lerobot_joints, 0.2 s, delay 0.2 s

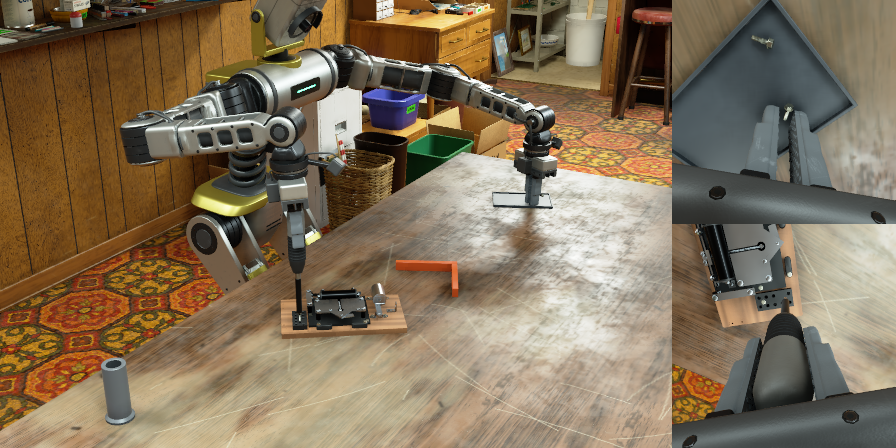R joints 107 83 -97 99 -85 97 -24, 391 -450 197, 5 3 -100, 64 -77 0, 32. L joints 71 49 -79 61 -97 81 72, 528 392 15, -1 -3 -100, 87 -48 0, 10. Torso joints 347. Base. Camera 1278 -1694 853, -50 78 -38, 84 53 -2
{"right_j1.pos": 107.1, "right_j2.pos": 83.2, "right_j3.pos": -96.7, "right_j4.pos": 98.9, "right_j5.pos": -85.1, "right_j6.pos": 96.7, "right_j7.pos": -24.0, "right_grip.pos": 29, "left_j1.pos": 70.7, "left_j2.pos": 49.0, "left_j3.pos": -79.3, "left_j4.pos": 60.7, "left_j5.pos": -97.2, "left_j6.pos": 80.9, "left_j7.pos": 71.9, "left_grip.pos": 9, "t1.pos": 347.5, "forward.pos": 0.0, "left.pos": 0.0, "turn_left.pos": 0.0}

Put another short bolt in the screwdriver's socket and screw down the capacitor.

{"right_j1.pos": 107.1, "right_j2.pos": 83.2, "right_j3.pos": -96.6, "right_j4.pos": 98.9, "right_j5.pos": -85.2, "right_j6.pos": 96.7, "right_j7.pos": -24.0, "right_grip.pos": 0, "left_j1.pos": 70.6, "left_j2.pos": 48.9, "left_j3.pos": -79.3, "left_j4.pos": 60.6, "left_j5.pos": -97.2, "left_j6.pos": 80.8, "left_j7.pos": 71.9, "left_grip.pos": 0, "t1.pos": 347.4, "forward.pos": 0.0, "left.pos": 0.0, "turn_left.pos": 0.0}
